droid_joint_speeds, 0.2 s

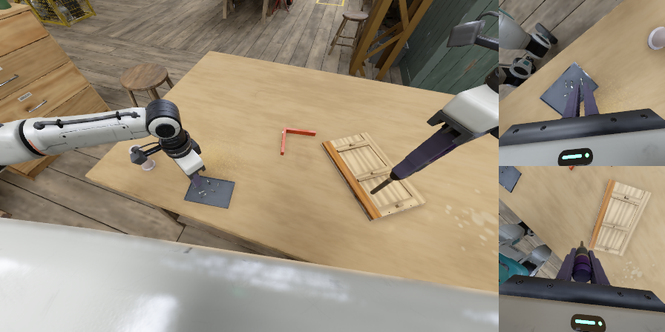R joints 108 64 -91 121 -75 99 28, 369 -270 257, 0 0 -100, 50 -86 0, 29. L joints 65 53 -83 116 71 -85 24, 389 219 40, 0 0 -100, 63 77 0, 9. Torso joints 352. Base. Camera 140 10 547, 54 8 -84, 14 -99 0

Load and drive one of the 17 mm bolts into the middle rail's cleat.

[0.00, 0.00, 0.00, 0.00, 0.00, 0.00, 0.00, 1.00, 0.00, 0.00, 0.00, 0.00, 0.00, 0.00, 0.00, 0.92, 0.000, 0.000, 0.000, 0.00]
